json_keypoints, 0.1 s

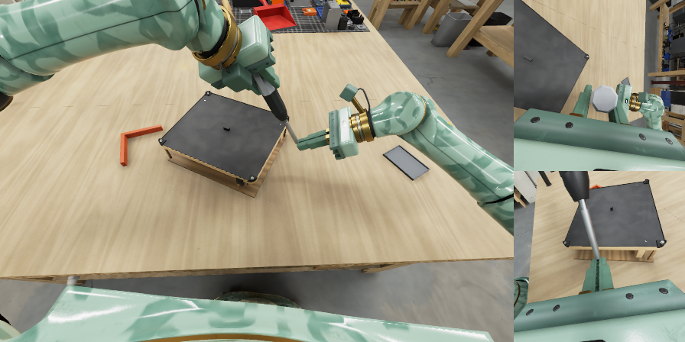R 511 -78 894, 8 81 -58, 100 -9 1, 2. L 521 22 1046, 47 -48 -75, -8 -86 50, 28. Base. Camera 172 6 1275, 54 5 -84, 9 -100 0
{"right": {"points": [501.7, -175.2, 964.0, 499.7, -77.3, 893.8, 522.1, -79.3, 894.0]}, "left": {"points": [465.0, 78.8, 1135.7, 518.9, 0.9, 1058.2, 522.9, 42.6, 1034.2]}, "base": [0.0, 0.0, 0.000]}

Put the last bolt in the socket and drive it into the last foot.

{"right": {"points": [501.4, -177.5, 962.8, 492.1, -78.0, 893.9, 529.0, -81.1, 894.4]}, "left": {"points": [464.7, 77.1, 1132.4, 519.6, 11.1, 1048.0, 521.3, 28.3, 1037.9]}}
